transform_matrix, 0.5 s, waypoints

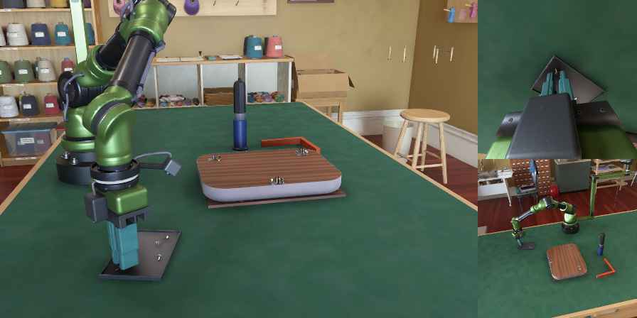R 117 -466 22, 0 0 -100, -53 85 0, 12. Camera 200 -1078 375, 15 94 -32, 99 -16 -1
matrix: -0.846 -0.533 0.004 0.117 -0.533 0.846 0.000 -0.466 -0.003 -0.002 -1.000 0.022; gripper: 0.012

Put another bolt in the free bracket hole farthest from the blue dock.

matrix: -0.846 -0.534 0.004 0.118 -0.534 0.846 0.000 -0.467 -0.003 -0.002 -1.000 0.013
